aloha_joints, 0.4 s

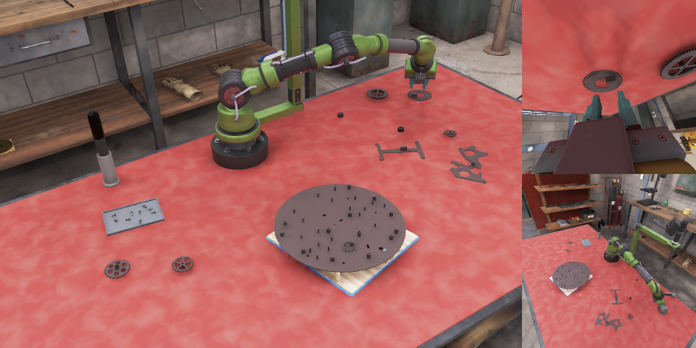R joints -61 70 41 50 -25 58 106, 41 658 48, -40 39 -83, -69 -72 -1, 31. Camera 1238 -579 917, -72 37 -59, 50 87 -6
[-1.071, 1.213, 0.712, 0.865, -0.441, 1.015, 1.843, 0.33]

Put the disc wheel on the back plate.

[-1.051, 1.238, 0.744, 0.873, -0.468, 1.024, 1.796, 0.33]
